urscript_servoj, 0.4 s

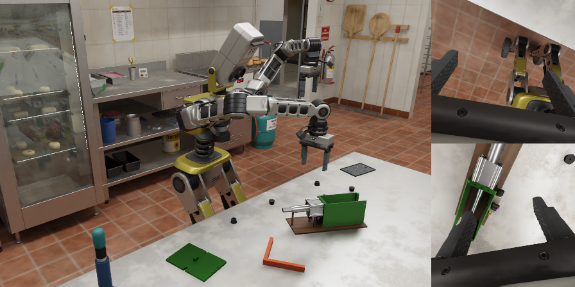R joints 113 12 -113 66 -62 84 -39, 529 -63 235, 0 0 -100, -100 4 0, 74. L joints -2 130 33 108 138 -99 35, 310 293 409, 0 0 -100, 0 -100 0, 110. Torso joints 364. Base. Camera 1068 -1264 798, -60 72 -35, 77 64 -1
servoj([1.9691, 0.2053, -1.9703, 1.1516, -1.0835, 1.4632, -0.6865]) # right
rq_move(83) # right
servoj([-0.0298, 2.2642, 0.5694, 1.8913, 2.4046, -1.7353, 0.6188]) # left
rq_move(0) # left
set_torso([0.364])
set_base([0.000, 0.000, 0.0000])

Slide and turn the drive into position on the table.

servoj([1.8486, 0.1645, -2.0977, 1.0264, -1.0734, 1.3233, -0.2588]) # right
servoj([-0.0299, 2.2655, 0.5701, 1.8895, 2.4058, -1.7366, 0.6183]) # left
set_base([0.000, 0.000, 0.0005])
